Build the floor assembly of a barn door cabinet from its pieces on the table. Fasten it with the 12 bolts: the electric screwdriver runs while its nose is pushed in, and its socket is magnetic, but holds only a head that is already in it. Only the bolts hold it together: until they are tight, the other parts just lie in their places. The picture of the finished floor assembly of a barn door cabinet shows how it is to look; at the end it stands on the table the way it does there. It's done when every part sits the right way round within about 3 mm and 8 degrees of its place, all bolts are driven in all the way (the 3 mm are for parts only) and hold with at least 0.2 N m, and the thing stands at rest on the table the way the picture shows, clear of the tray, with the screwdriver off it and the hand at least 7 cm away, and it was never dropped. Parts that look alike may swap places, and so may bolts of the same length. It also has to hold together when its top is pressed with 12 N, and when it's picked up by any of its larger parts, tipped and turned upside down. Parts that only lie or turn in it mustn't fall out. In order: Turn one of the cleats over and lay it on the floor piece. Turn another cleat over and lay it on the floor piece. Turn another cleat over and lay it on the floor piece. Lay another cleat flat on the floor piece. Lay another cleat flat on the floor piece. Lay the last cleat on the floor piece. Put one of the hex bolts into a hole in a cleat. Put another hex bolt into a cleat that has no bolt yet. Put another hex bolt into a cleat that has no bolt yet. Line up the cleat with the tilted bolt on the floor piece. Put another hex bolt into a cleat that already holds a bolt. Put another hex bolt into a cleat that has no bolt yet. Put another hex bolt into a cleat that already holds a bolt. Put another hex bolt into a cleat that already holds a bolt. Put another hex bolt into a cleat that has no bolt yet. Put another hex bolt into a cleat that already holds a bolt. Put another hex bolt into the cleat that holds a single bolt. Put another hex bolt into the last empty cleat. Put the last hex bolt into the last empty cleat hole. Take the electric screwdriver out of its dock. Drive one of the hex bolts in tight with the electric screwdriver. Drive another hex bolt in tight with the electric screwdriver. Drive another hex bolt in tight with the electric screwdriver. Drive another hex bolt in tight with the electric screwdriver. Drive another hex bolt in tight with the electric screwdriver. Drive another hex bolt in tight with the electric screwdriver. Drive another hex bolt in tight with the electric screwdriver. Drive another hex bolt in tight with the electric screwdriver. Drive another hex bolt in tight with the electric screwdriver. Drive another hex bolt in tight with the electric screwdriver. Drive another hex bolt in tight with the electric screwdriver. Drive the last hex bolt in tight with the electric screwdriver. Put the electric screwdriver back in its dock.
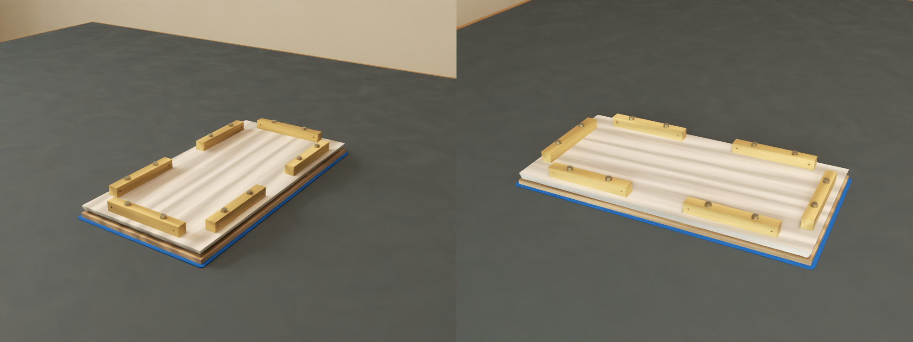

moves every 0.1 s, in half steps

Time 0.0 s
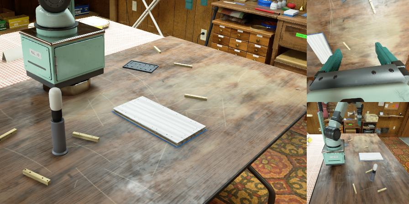C528 R550580619500600500567499574094e474497602

hold
hold
hold
hold
hold
hold
hold
hold
hold
hold
hold
hold
hold
hold
hold
hold
hold
hold
hold
hold
R500500500
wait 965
R500498498
R499494494
R501500485504498497500
R502530471509494494500
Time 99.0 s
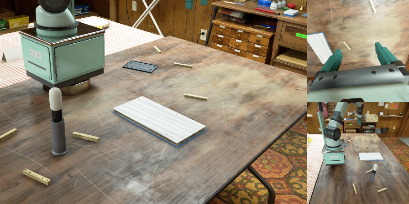C528 R550579618501600501566498575094e474497601

R504560456514492489488
R506578446515488485500
R506584440512486479468
R508588439508486476500
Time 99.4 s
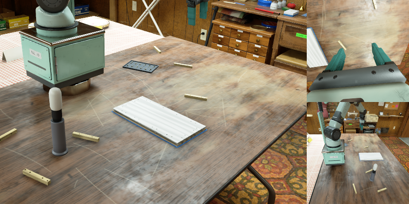C528 R552594607511599511559485579069e475497592

R509588441503486475473
R506590440499486472500
R503588440492486471480
R503588440486488470500
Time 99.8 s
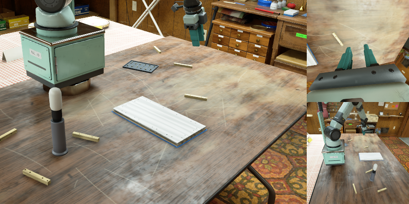C528 R553612595528595512547475585028e478500583

R504590440482490469500
R505586444478492470500
R506584448474494471500
R506576458472494473500
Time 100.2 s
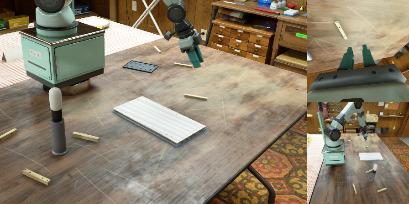C528 R554628584545589503538478590028e486508582

R503572463470496473500
R502562471471498475500
R500558478471500477500
R501554484474500481500
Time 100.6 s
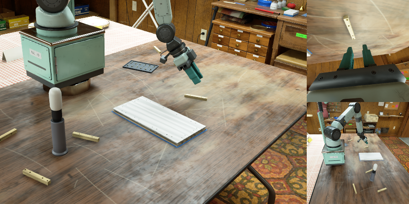C528 R555643577560579487532491594028e495521594

R500552490479500486500
R503544495488500492500
R500538498
R502520500498500498500
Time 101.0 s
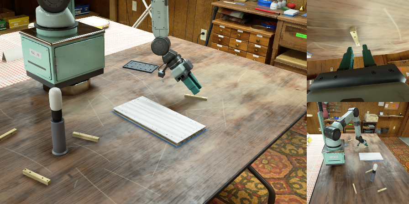C528 R555653575567571478532500595028e500533601

hold
R500500502
hold
hold
R500500500
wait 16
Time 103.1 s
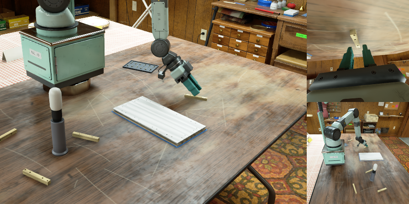C528 R555654575567570477532500595028e500534602

R500506500
R502514500
R502520500
R502520500
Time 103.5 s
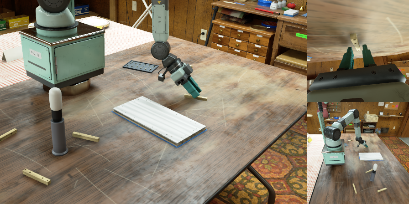C528 R555657575567571477532500595028e501536602

R502514502
hold
hold
hold
R500500500500500500472
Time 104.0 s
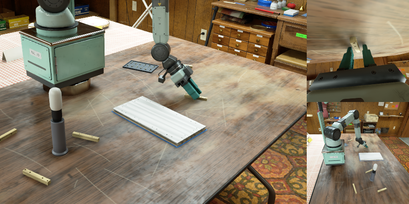C528 R555659575567570477532500595028e502538602

hold
hold
hold
hold
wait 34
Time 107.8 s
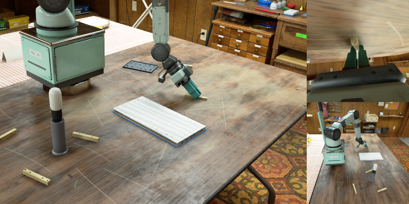C528 R555659575567570477532500595010e502538602

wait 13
R500498498
R500484498502500502500
R500468498505502505500
R500464500513504512500
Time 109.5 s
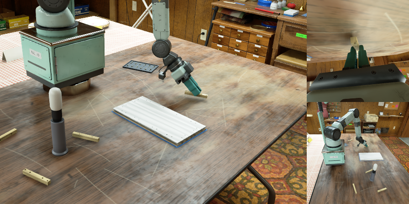C528 R555656575566572478532499595010e501534600

R500470500518504519500
R498472498523504524500
R493472497523506526500
R487472496526506528500
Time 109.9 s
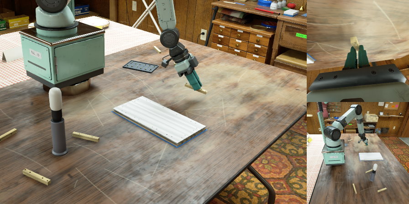C528 R554649575553584487536491593010e497524589

R483476497526506529500
R481476496524508530500
R476478494524508530500
R473482495525508532500
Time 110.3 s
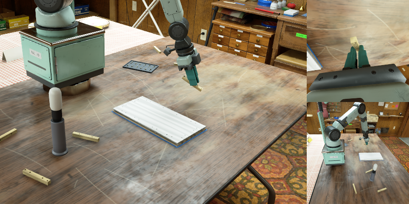C528 R549644574532595502545483588010e492518575

R470486494525508532500
R469492496523508532500
R467496496523508532500
R467500496523508532500
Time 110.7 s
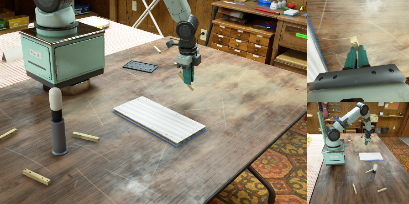C528 R543642573510598517554480582010e490518564

R466502494521510533500
R464504495521510533500
R464504495519508533500
R462508495519508533500
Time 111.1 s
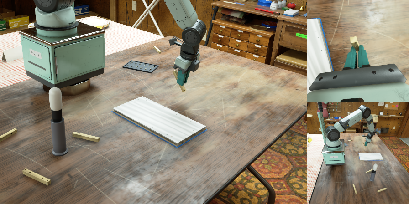C528 R536643572489595531564483575010e491524557

R462510495519508533500
R462512495519508535500
R466510494517506535500
R466510494515506536500
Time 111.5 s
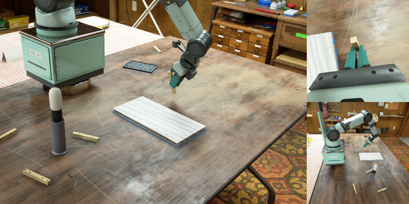C528 R528645571468584543571491570010e493533553

R469512496514506532500
R475516499514506528500
R482518500511504522500
R489522498507502517500
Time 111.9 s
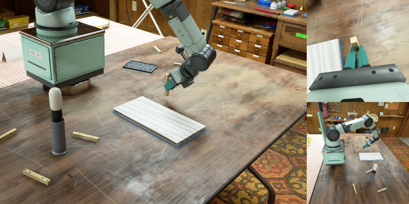C528 R524648570456574551574498567010e496544550

R496524499504502509500
R498518500
R500508500
hold
hold
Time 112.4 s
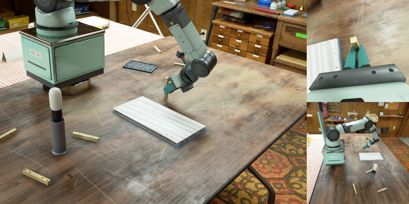C528 R523652570454571553575500566010e497549550

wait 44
R502502500
R504504499498500500500
R502504500
hold
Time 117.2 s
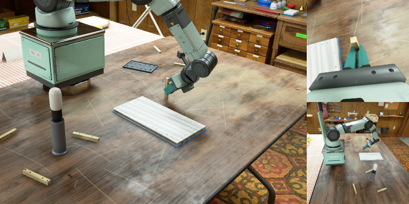C528 R524652570454572552575500566010e497550550

R498502500
R498504500
hold
R500504500
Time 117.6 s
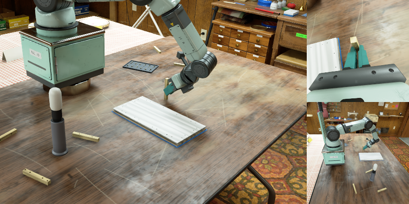C528 R523653570453572552575500566010e497550550

R500500500
hold
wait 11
R500500500500500500526
hold
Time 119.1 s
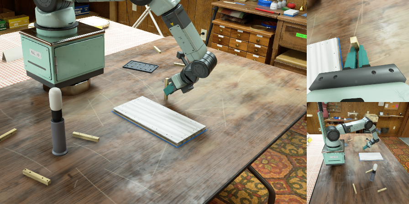C528 R523653570454572552575500566010e497550550

hold
hold
hold
hold
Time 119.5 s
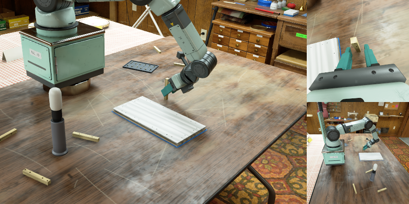C528 R523653570454572552575500566036e497550550

hold
R500500500495500497500
R500498500487500488500
R500496500480500482500
R500496500473500479500
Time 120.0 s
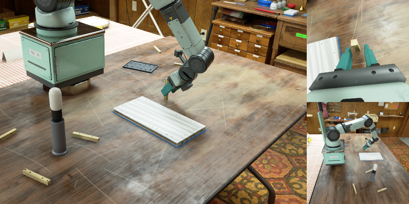C528 R523652570459579546575500566036e496543552

R500496502471500475500
R499494504470500473500
R498496502470500473500
R498498502471500475500
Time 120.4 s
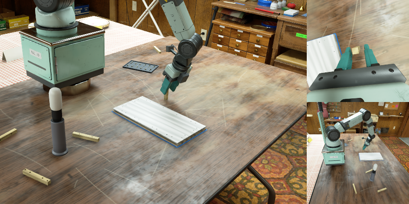C528 R523652570472591531575500566036e494529559

R496498503471500475500
R496498503471500475500
R496498503471500475500
R496498503471502475500
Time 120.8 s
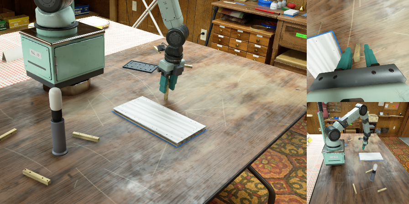C528 R522651571492599508575501566036e492519571

R496500503470502473500
R496502503470500473500
R496502503471500475500
R499500504471500475500
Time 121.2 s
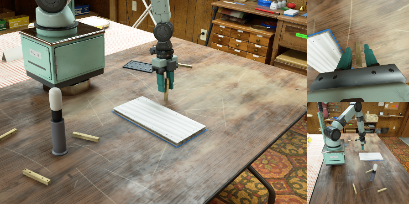C528 R522651571509599490576500565036e492516590

R499502504469500476500
R498502502469500476500
R498502500471502475500
R500504500471500475500
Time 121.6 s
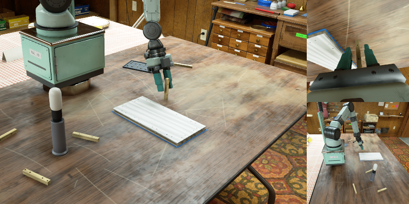C528 R522651572526592470576500565036e491522615

R500506500469500476500
R500504500469500476500
R500504500473500479500
R500504500480500482500
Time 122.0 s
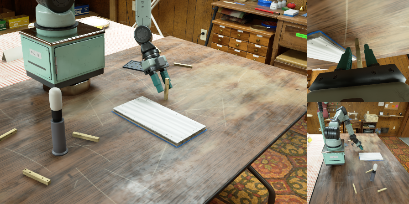C528 R522652572542576450576500565036e486536639

R500502500485500487500
R500500500
hold
hold
